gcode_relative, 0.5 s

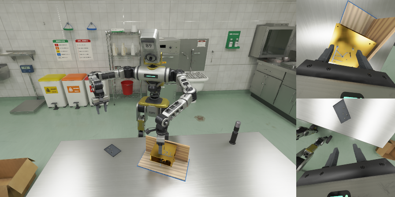R 430 -298 1047, 0 0 -100, 78 -63 0, 45. L 567 177 928, 0 0 -100, -100 -9 0, 70. Base. Camera 1317 292 1650, -87 -23 -44, -25 97 0

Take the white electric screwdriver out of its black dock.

T2 G91 G1 X0.1 Y0.6 Z46.0
